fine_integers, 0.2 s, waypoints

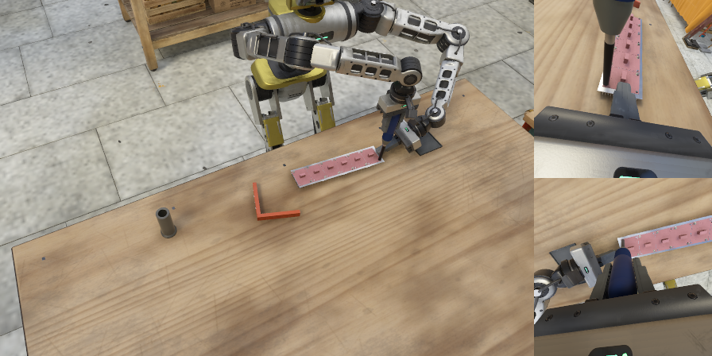R 451 105 935, 0 0 -100, 0 -100 0, 32. L 424 120 785, 1 -89 -46, -100 -1 0, 0. Base. Camera 1167 -568 1876, -56 21 -80, 35 94 0
45106,10455,93473,-31408,-10,-1,3190,42382,12023,78494,15603,-15457,9479,0,0,0,0

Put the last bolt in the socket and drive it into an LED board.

45133,10462,93121,-31409,-19,19,0,42349,12038,78290,15634,-15485,9415,0,0,0,10
